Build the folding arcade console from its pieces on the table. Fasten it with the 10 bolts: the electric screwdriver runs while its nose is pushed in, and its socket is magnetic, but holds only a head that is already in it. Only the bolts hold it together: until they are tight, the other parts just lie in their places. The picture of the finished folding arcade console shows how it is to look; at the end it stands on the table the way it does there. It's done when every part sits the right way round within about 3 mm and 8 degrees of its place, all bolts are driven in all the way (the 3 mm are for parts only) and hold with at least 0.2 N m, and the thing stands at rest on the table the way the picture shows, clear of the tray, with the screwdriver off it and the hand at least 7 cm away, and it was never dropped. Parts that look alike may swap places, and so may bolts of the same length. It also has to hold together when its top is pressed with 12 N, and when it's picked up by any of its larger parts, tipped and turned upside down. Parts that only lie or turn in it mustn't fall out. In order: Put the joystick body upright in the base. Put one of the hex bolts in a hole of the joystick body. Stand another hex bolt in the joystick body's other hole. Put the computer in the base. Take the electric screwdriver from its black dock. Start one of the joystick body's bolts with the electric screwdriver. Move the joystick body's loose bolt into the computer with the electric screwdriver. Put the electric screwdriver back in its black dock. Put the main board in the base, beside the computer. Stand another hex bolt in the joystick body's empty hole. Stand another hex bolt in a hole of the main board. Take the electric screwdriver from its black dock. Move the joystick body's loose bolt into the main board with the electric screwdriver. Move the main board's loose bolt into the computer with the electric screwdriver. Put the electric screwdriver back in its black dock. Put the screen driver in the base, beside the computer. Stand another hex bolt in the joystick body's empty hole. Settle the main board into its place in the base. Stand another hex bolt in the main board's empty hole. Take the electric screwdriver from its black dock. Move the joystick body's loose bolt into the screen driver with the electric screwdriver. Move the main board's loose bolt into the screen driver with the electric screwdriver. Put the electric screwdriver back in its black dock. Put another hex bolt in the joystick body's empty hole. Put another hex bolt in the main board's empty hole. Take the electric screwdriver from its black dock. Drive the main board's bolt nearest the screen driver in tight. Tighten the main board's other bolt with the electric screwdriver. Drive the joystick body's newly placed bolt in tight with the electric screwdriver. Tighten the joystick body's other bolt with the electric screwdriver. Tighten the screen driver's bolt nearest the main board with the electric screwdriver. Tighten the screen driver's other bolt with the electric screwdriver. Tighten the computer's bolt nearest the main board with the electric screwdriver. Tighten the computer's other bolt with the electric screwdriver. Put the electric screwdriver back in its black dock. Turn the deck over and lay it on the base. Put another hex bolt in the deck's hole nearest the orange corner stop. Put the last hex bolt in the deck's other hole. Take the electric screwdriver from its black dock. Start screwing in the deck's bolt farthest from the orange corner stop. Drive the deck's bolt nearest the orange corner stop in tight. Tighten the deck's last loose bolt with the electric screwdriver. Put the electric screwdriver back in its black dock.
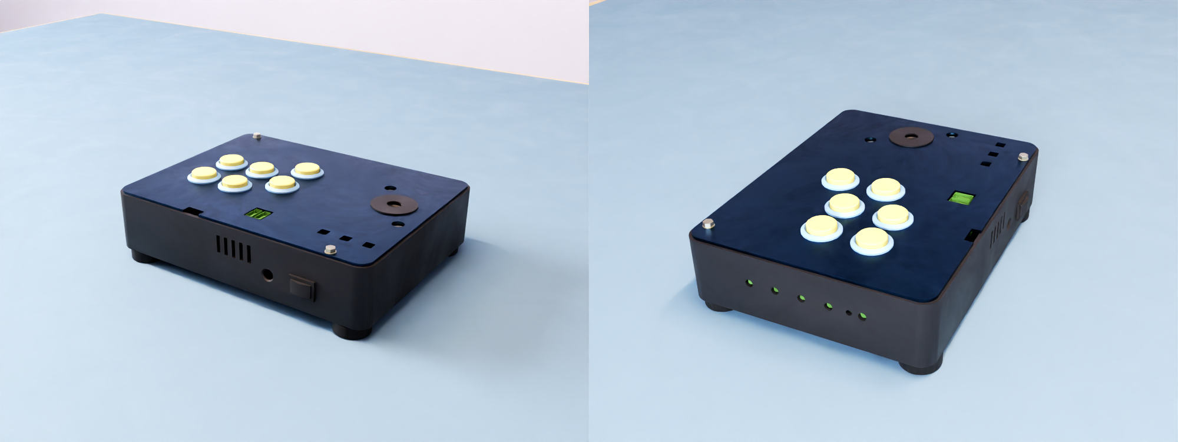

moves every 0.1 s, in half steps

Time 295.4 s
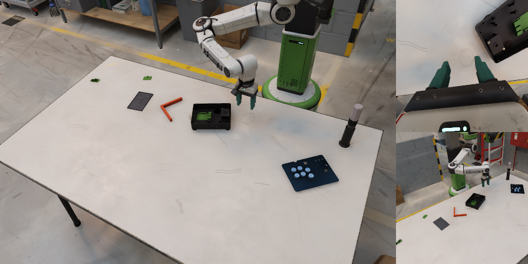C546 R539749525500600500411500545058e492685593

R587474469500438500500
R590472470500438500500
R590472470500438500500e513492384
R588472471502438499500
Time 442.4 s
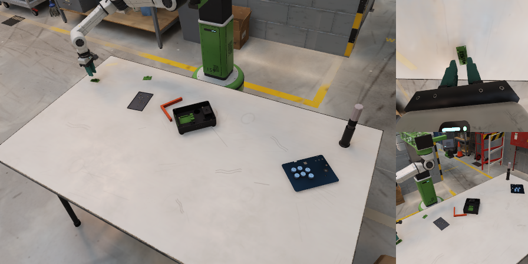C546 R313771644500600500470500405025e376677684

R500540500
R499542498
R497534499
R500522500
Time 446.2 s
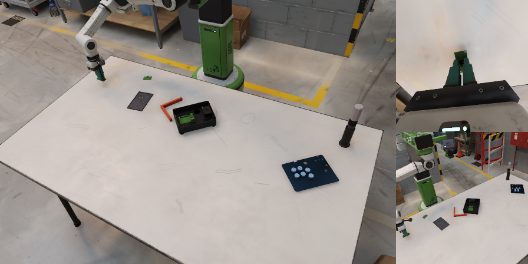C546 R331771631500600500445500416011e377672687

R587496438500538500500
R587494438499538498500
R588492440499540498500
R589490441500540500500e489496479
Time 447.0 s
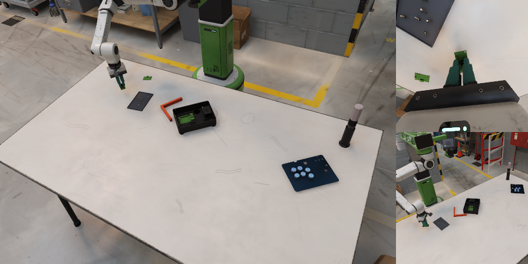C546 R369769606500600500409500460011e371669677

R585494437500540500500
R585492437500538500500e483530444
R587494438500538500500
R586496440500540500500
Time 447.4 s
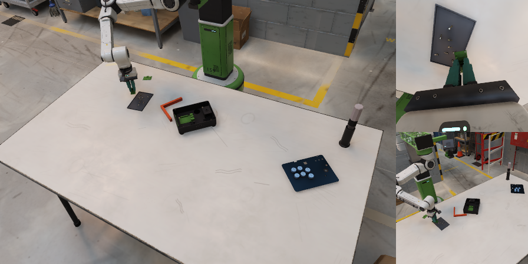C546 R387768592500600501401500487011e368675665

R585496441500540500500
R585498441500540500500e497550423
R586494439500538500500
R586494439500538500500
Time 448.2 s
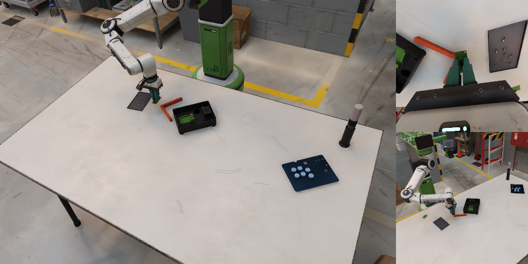C546 R424765566501600501410500544011e370695628

R586498440500538500500
R586498443499538503500
R586498443499538503500
R586496443500538500500e559540416
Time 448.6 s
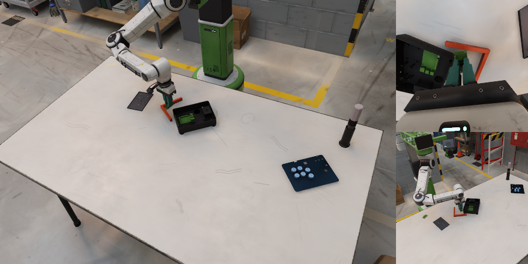C546 R442765554500600501426499567011e380704607

R586494443499540498500
R585494441498540501500
R585492441498538501500
R582490445498536501500
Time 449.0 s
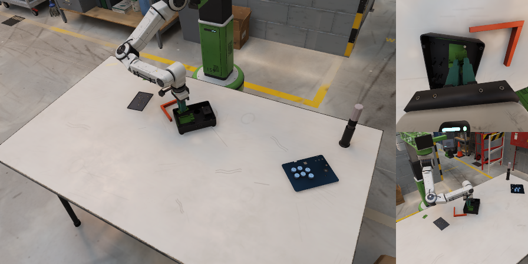C546 R461764541500600501448499586011e394710590

R574492451500532500500
R565496456499528498500
R557500462497526499500
R545506470498520501500
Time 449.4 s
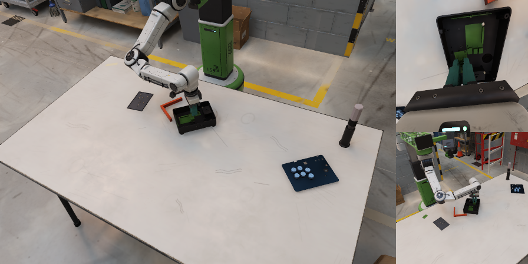C546 R475763531500600501469499595011e407711578

R526514485500510500500
R511516495
hold
hold
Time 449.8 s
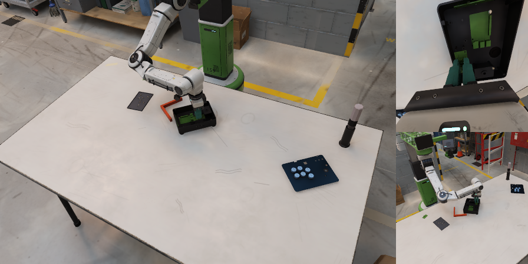C546 R479766529500600501473499596011e411712576

hold
hold
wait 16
R499506498
R499520498502502499500
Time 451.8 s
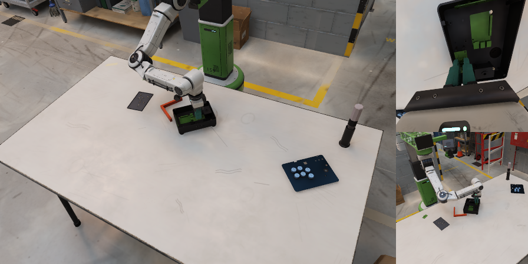C546 R479767529500600501473499596011e411712576

R501528497504502498500
R504524498
R504516500
R501508502
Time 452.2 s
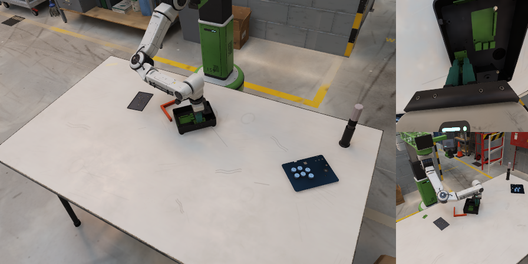C546 R479771529501600503474498596011e412714577

R500504500
hold
R502502499
hold
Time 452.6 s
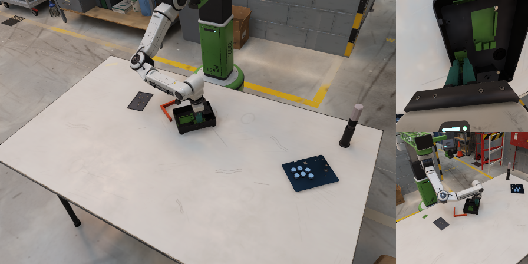C546 R479772529501600502474498596011e412714577

hold
R500502500
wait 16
R500500500500500500514
R500500500500500500506
hold
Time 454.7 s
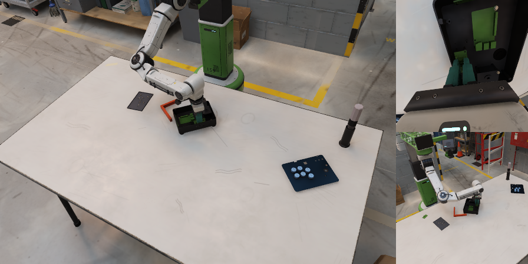C546 R479772529501600502474498596012e412714577

hold
hold
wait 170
R501492502
R497476504500498500500
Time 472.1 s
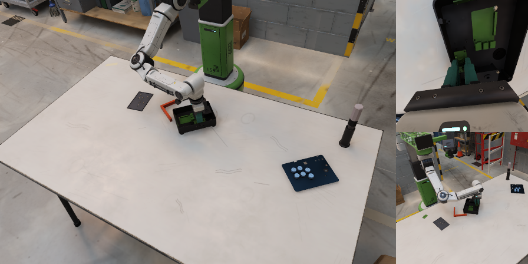C546 R479771529501600502473498596017e412714577

R487464505500490496500
R468460507502474490500
R451464509500460487505
R440476510498450483500
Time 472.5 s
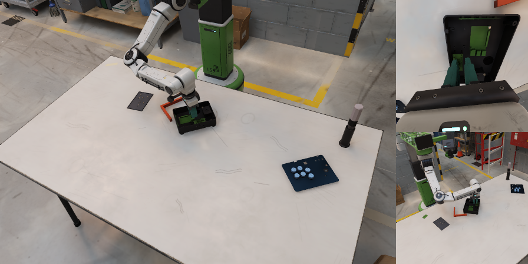C546 R471763530508600503453501588017e405710580

R437488512497444481500e444498553
R433492514496440479500
R433494518494438479500
R432494521491440478500
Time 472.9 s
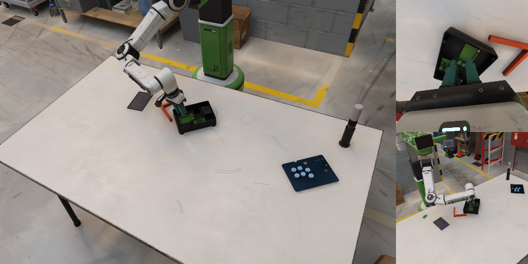C546 R457761534521598505421514559022e393710592

R435494526488440477500
R437494530486440478500
R438494533484440477500
R443496538483440475500
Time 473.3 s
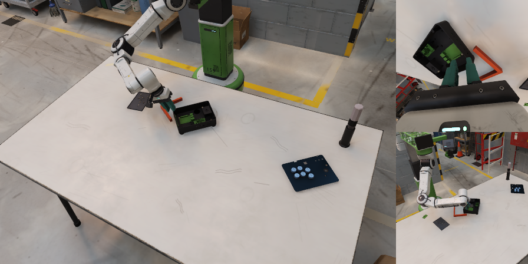C546 R443760540535593507407533518022e384709606

R445496541481442476500e480512571
R447496545479444477500
R447496550477444476500
R446494552474444475500
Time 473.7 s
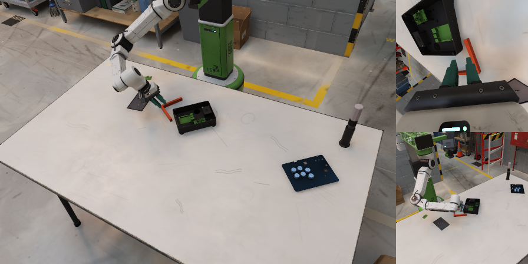C546 R432759550548587510417549474022e380711622

R445494555471446474500
R446498557469448475500
R451502558468448476500
R455508561467448474500e509518563
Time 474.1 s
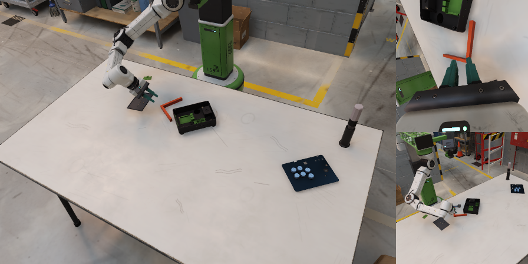C546 R421759563559580511444550434022e379713637

R458514564466450472500
R464518566464452473500
R467522568462454474500
R470530569460456473500e507500553
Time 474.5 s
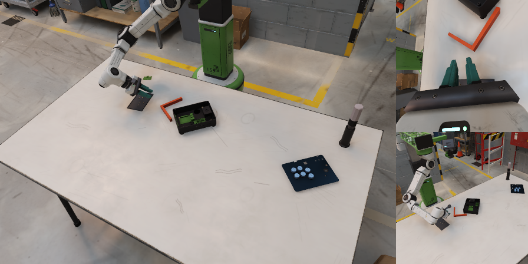C546 R413764577571570512481536409022e382717650

R469536567460458473500
R470534565461460475500e504496538
R477532556461466477500e499490530
R481530548468474481500
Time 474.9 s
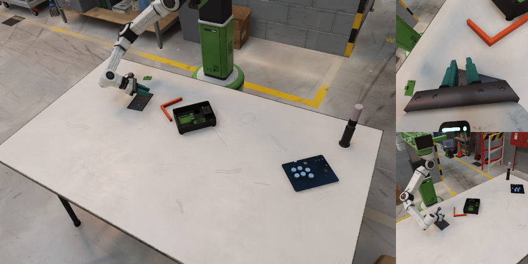C546 R407771590579560513510509401022e383716658

R485528532478482487500
R492526515488490495500
R496520506496494497500
R499510503
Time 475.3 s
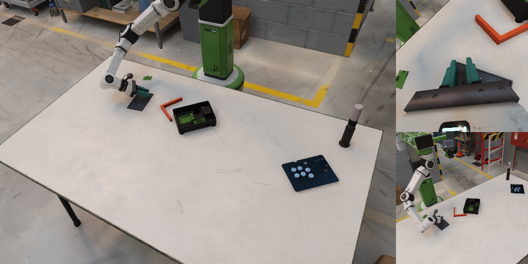C546 R406776593581557514518500402022e384717659

hold
hold
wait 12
R500502500500502500492
R501504502500506500500
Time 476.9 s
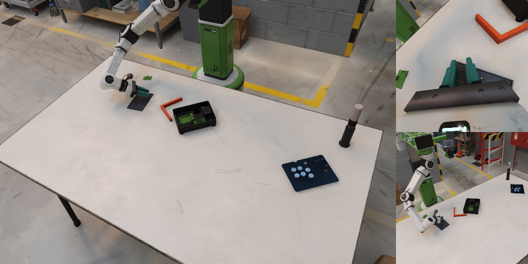C546 R406776593581557514517500401022e384717659

R499508503500508500500
R499510503498508501500
R501512502498506501500
R501512502500502500495
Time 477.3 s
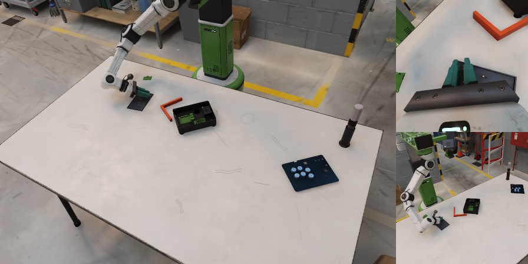C546 R406779594581557509512499401012e386719661

R501510502
hold
R500502500
R500502500
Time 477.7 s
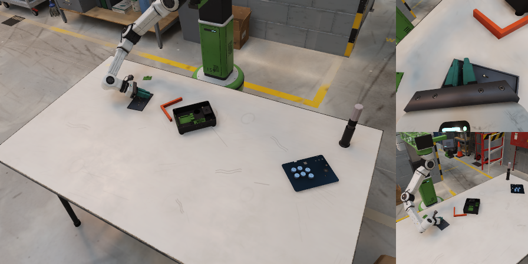C546 R406780594581557510512500401012e386719661

R500502500500500500495
hold
R500502500500502500497
hold
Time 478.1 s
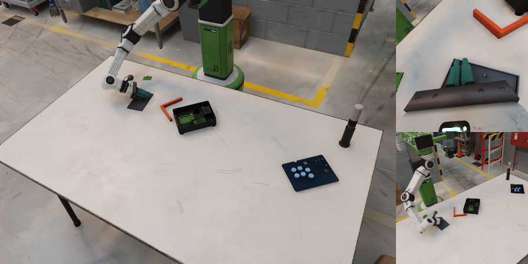C546 R406780594582557509511500401006e386719661

R500502500499500503500
hold
hold
R500502500500500500500
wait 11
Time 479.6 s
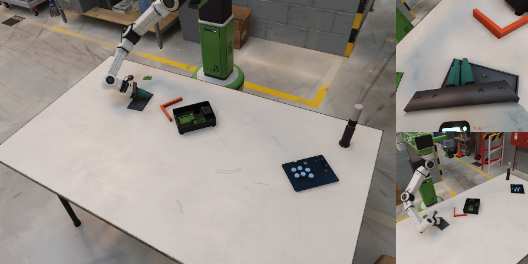C546 R406780594581557509512500401006e386719661

R502490499501500502500
R505474497504502503500
R520466487511508508500
R538470474521514514500
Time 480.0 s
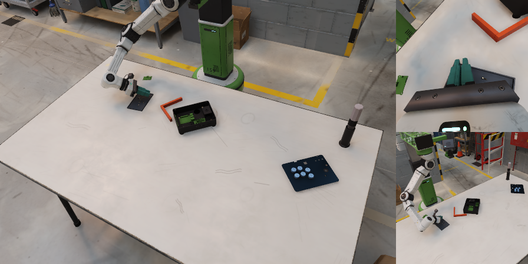C546 R407776593580559510509504400006e385718662

R558480464530520519500
R570486458536526522500
R579488453539530525500e493502463
R584490449541532528500
